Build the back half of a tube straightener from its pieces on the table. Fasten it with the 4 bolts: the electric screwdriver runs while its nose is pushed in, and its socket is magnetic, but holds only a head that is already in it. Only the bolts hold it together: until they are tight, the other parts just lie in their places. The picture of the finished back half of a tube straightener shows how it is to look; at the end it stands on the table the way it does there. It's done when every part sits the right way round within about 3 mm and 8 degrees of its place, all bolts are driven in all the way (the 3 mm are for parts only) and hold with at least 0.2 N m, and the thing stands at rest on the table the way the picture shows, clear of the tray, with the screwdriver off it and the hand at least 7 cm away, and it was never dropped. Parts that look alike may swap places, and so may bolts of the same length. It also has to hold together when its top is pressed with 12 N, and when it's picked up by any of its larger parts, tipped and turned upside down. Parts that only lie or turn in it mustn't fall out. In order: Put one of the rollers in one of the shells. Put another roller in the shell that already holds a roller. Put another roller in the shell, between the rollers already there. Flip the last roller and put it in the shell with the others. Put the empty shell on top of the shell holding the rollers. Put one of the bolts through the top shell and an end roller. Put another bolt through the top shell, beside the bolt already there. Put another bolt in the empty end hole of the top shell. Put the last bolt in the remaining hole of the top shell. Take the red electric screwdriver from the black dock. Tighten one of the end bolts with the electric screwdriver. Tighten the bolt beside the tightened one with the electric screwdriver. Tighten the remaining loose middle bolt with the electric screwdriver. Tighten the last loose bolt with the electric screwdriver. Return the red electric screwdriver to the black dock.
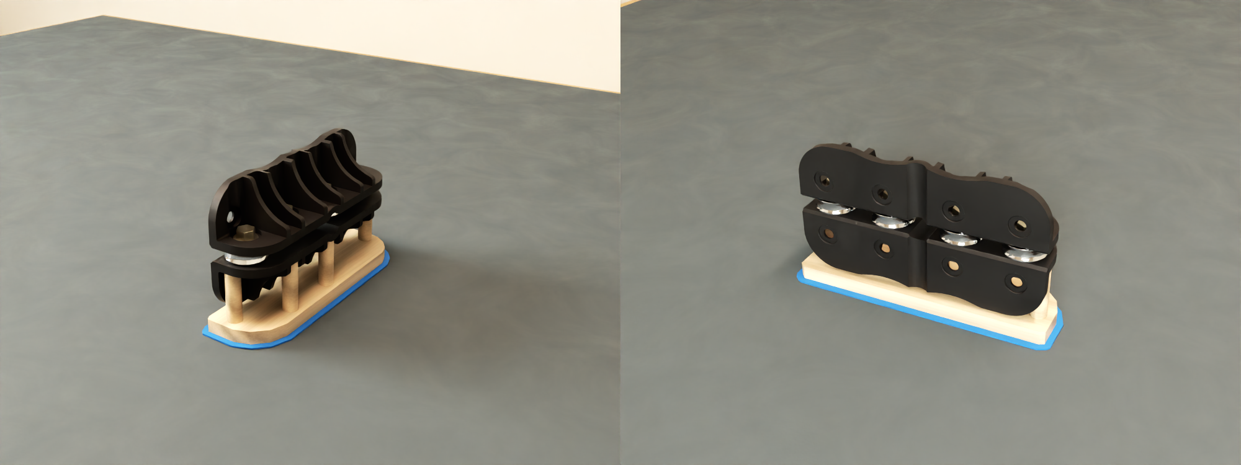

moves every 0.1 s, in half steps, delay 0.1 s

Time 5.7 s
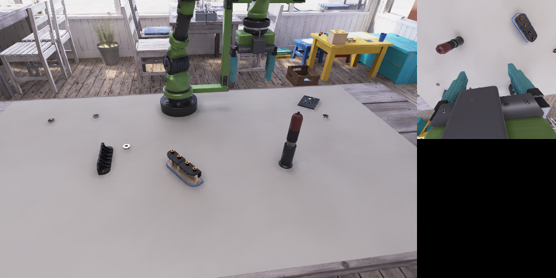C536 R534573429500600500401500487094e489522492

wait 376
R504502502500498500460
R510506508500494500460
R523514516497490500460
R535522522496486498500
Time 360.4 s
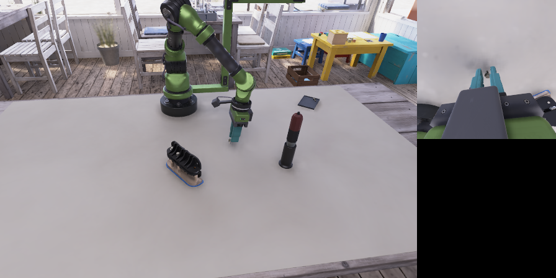C536 R528642450490599499512500401019e479534470

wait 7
R500500500500500500481
hold
hold
hold
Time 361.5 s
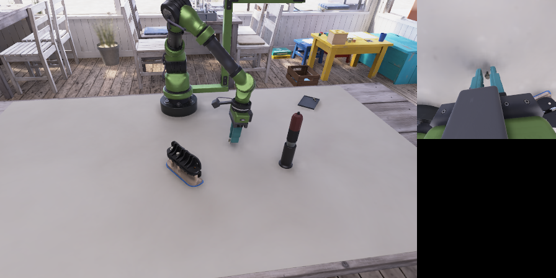C536 R528643450490599499512500401016e479534469

hold
hold
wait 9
R499496498500502500500
R499486498
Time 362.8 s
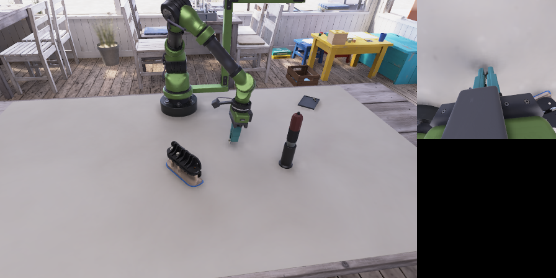C536 R528642450490599499512500401009e479534469

R497472495500506500500
R490460485500514500500
R483450475500526500500e475484517
R476440466501536502500
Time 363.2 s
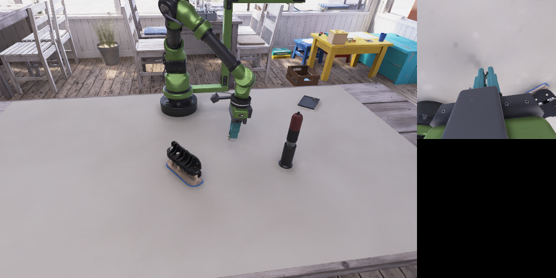C536 R526634447490599500501500400009e476530473

R469432456501546502500
R464430445501554502500
R459436438501562502500
R453448433502570503500
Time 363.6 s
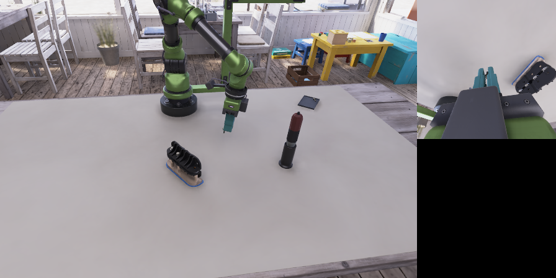C536 R520621438490599504468500405009e472528477

R450462428501576504500
R446480426502580503500
R445494424501584502500
R445504421501584502500
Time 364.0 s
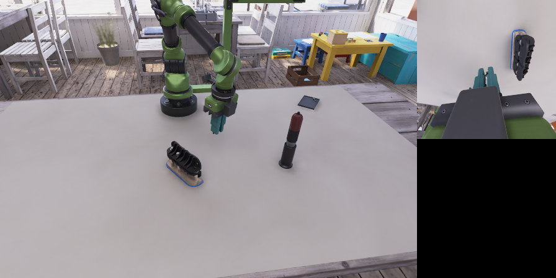C536 R509614422492599511422501438009e470529475

R448506419501582502500
R451504419503582500500e487542453
R452500424503578500500
R452500431501570502500
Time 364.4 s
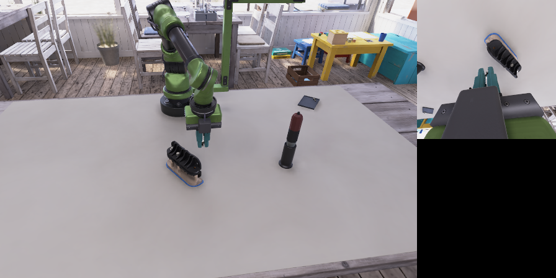C536 R497615403501599517400501502009e467539463

R464504445501558502500
R476516463500542500500
R486528480500526500500
R494536495500512500500
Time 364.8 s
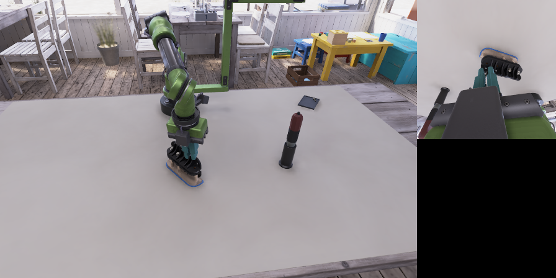C536 R491617395506598516406500533009e467544459

R502538503
R505534507
R505524507
hold
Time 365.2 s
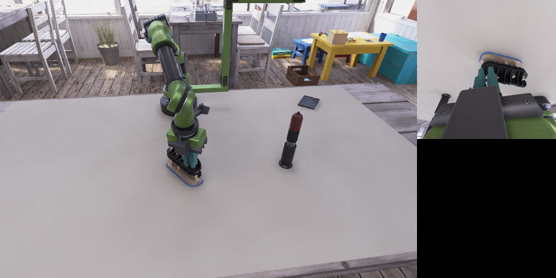C536 R491625396506598516407500536009e466546457

R501502502
R500500500
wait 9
R501504502
R502506503
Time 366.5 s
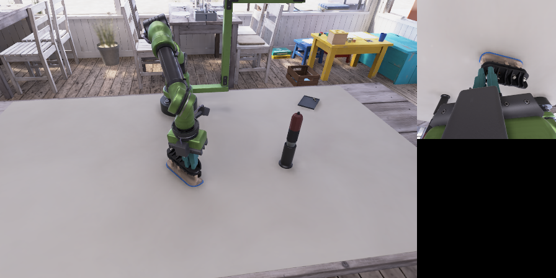C536 R491625396506598516407500536009e466546457

R502506503498500501500
R502506503
R502506503
R502506503
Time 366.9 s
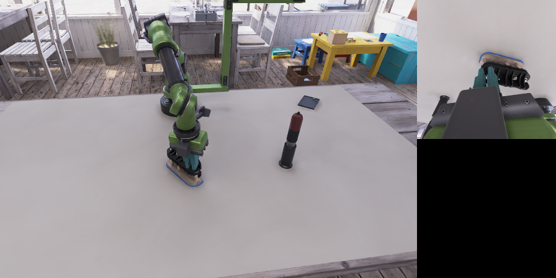C536 R492627396506599515407500536009e466545458

hold
hold
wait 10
R498502501502502499500
R498504501
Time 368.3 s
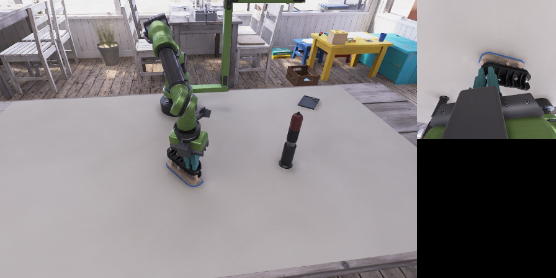C536 R492628397506599516407500536009e466546458

R498506501
R500506500
hold
hold
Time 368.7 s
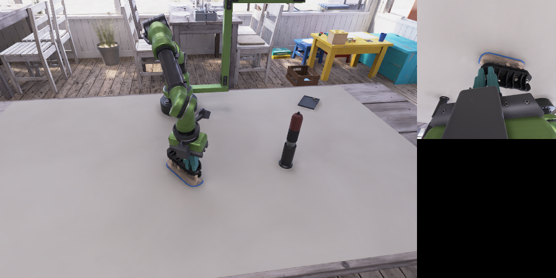C536 R492629397506598516407500536009e466546457

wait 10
R500500500500500500514
R500500500500500500504
hold
hold
hold
hold
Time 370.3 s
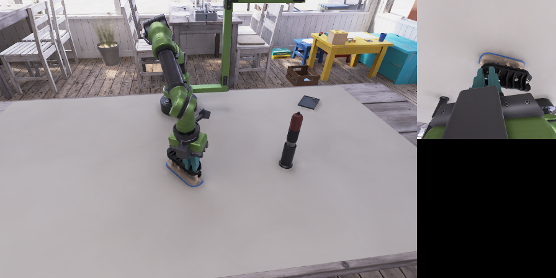C536 R492629397506598516407500536021e466546457

hold
hold
hold
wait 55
R500490500
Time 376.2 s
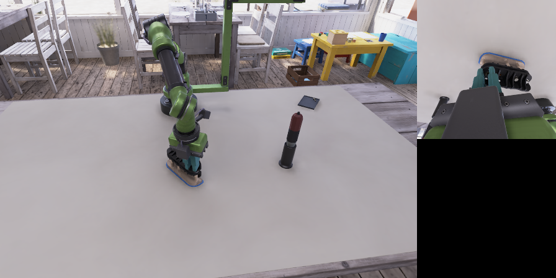C536 R492629397506598516407500536013e466546457

R499476498
R505470504498498501500
R515470514497494500500
R532478532494486499500e501470526
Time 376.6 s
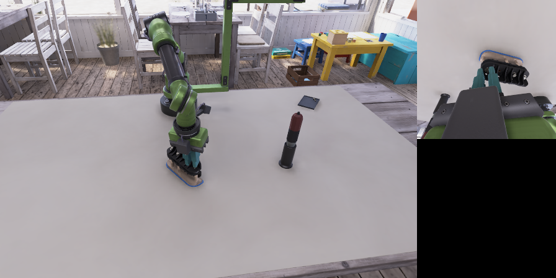C536 R493624397506599515406500535013e466544458

R545490547491480501513
R561498560490476502500
R571498567487474502500
R575498569487472502500
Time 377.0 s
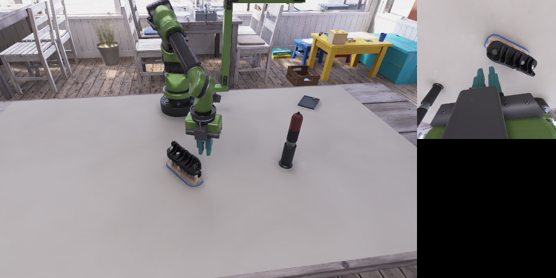C536 R503622408504600509402502521014e468537466

R575498569487470502500
R574500571486470500500
R575500572486470500500
R575500572487470499500e518480533
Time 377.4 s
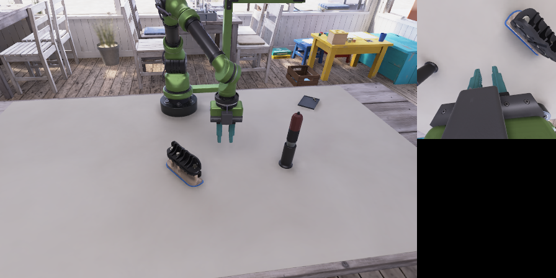C536 R521622425501600497400501496026e475527478

R576500571486470498500
R576500571486470498500
R575500569488470496500
R578500570487470495500
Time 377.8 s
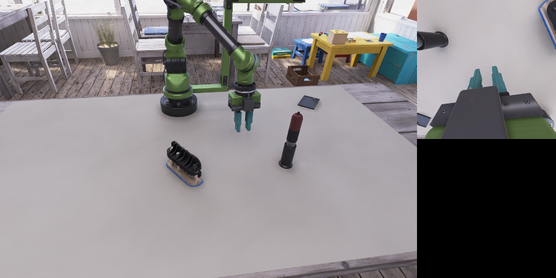C536 R536622439504599489403501476026e479525483

R579500572487470495500
R580500573488470494500
R579500572488470494500
R580498573487470492500
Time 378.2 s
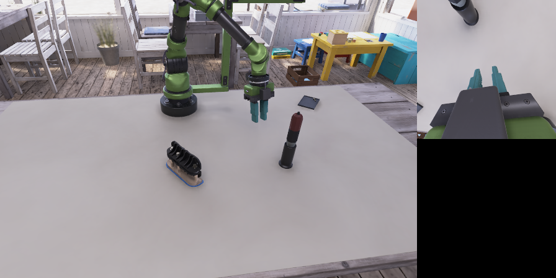C536 R552622454511598481411502455026e485523488

R581498578487470492500
R580500576490470492500
R579502574490470490500
R579502574490470490500e538512503
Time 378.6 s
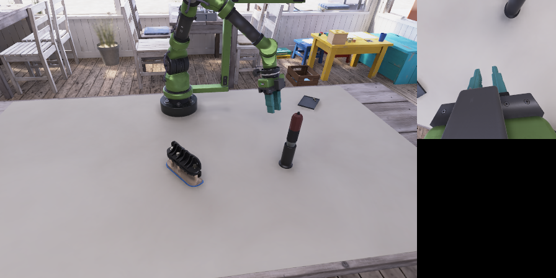C536 R570622470521595476423501436026e492524491

R581498578490470490500
R581500578490470490500
R581504578491468487500
R580506576494470487500
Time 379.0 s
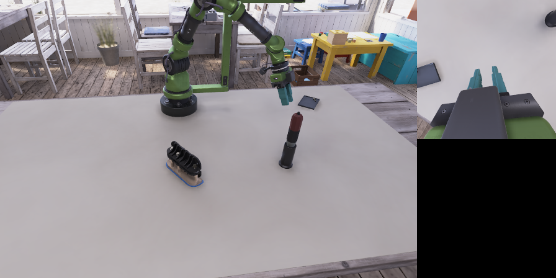C536 R587622487534591475439501421026e501527493

R580508573494470487500
R579512574494470487500
R578516577494470487500
R578518577495470486500e555538513
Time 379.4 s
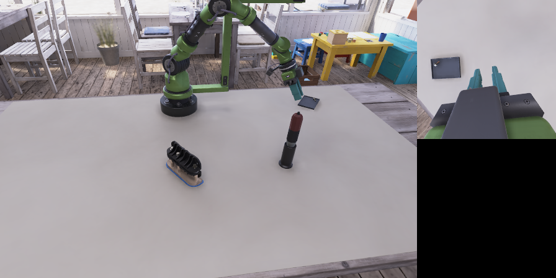C536 R604624503547586480458501409026e513532496

R580520576496470483500e556548500
R579520574497470485500e557560487
R578520573497470485500e555570481
R575520572497472485500e555576484
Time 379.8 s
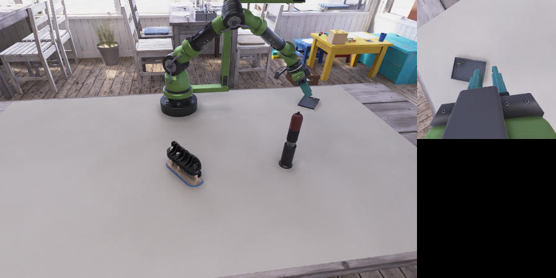C536 R623629521560580490482502402026e528546495

R570522573498474487500e554582489
R561522563498476490500e546580492
R549522546498482490500e535572495
R532522529499488491500
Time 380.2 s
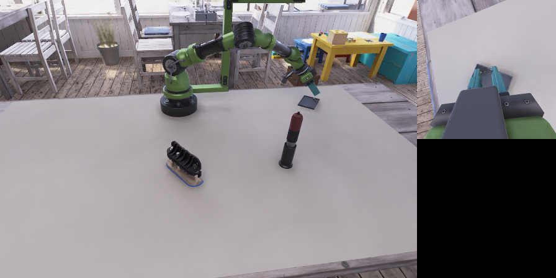C536 R636634535567574499499500400026e538563494

R518522515499494496500e514538495
R508514504
hold
hold
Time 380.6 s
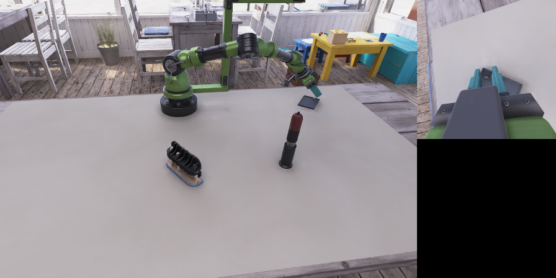C536 R638637537568573501501500400026e540568494

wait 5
R500502500
hold
hold
hold
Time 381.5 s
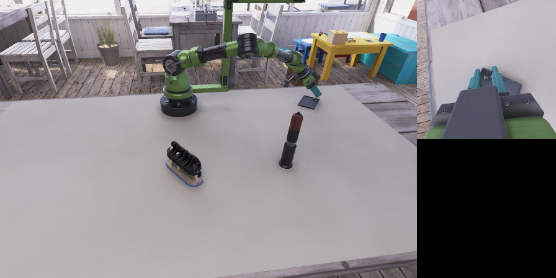C536 R638637537568573501501500400026e540568494

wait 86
R500500500500498500486
R500500500503498500500
R497502500507498503500
R496504501513496508500
R493508500518494509500
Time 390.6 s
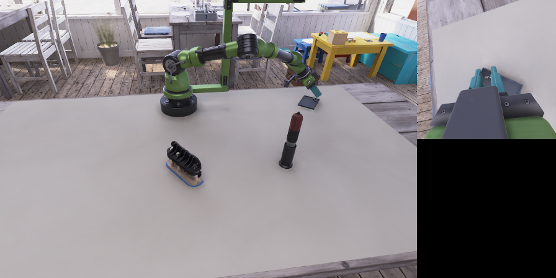C536 R638638537567574504503503400012e539569491

R493508500522494511500
R491510501525492512500
R493508500525492512500
R496508501518494509500
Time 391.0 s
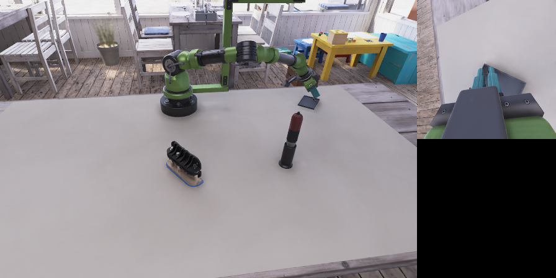C536 R636639537561577518506518402012e538573486

R500508503512496506500
R503510505
R505508504
R505508504
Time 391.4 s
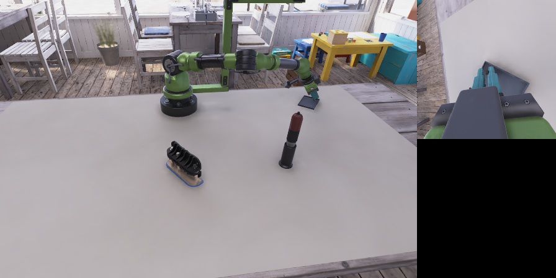C536 R636641537556578528508528404012e538578484

R504506502
R504506502
R506504501
hold
